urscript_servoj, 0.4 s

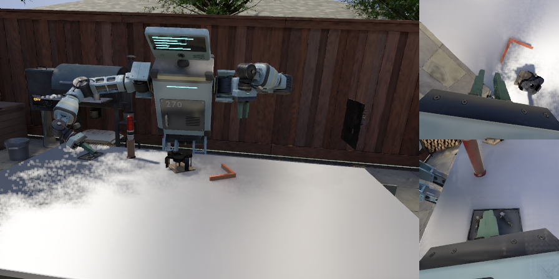R joints 73 85 -83 84 -29 70 -122, 355 -444 26, 1 82 -57, 100 -2 0, 0. L joints 130 66 -86 118 103 -102 84, 422 324 271, 0 0 -100, 52 -86 0, 22. Torso joints 400. Base. Camera 1736 172 522, -96 0 -28, -2 100 5
servoj([1.2656, 1.4798, -1.4446, 1.4651, -0.5072, 1.2183, -2.1316]) # right
rq_move(255) # right
servoj([2.2725, 1.1605, -1.4931, 2.0636, 1.7894, -1.7798, 1.4733]) # left
rq_move(205) # left
set_torso([0.400])
set_base([0.000, 0.000, 0.0000])

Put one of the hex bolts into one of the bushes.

servoj([1.2671, 1.5077, -1.4375, 1.4984, -0.5065, 1.2053, -2.1148]) # right
rq_move(220) # right
